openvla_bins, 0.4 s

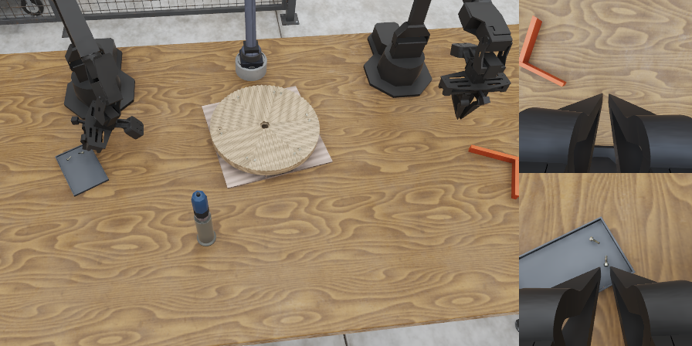R -469 -74 1166, -54 52 66, -14 -83 54, 10. L 488 -145 1046, -1 62 78, -99 8 -7, 6. Camera 1744, 2 -55 -84

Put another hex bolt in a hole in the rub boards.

118 133 133 129 127 132 39 128 128 128 128 128 128 24
